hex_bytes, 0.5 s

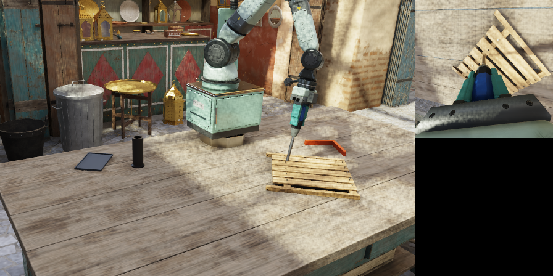R 343 462 1462, -16 97 -16, 67 23 71, 32. Camera 645, 2 35 94, 100 -4 0

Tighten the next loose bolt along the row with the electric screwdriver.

8767537F05837FD80EC2A
